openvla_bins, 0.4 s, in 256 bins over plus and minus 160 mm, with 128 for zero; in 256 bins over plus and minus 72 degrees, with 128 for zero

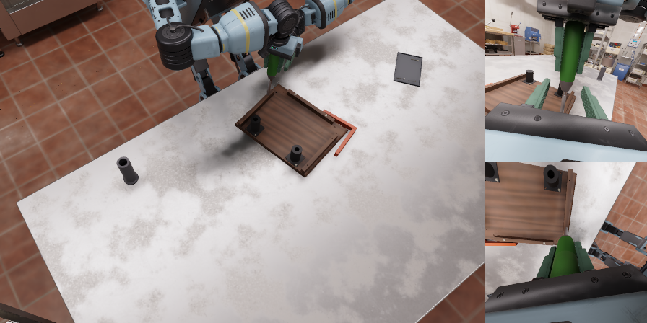R 99 -309 1330, -6 46 88, -93 -35 12, 33. L 112 -326 1377, -36 82 -44, -93 -30 20, 60. Base. Camera 1961, 1 -48 -88

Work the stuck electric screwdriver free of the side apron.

128 128 127 128 128 128 55 128 128 128 128 128 128 139 128 128 128
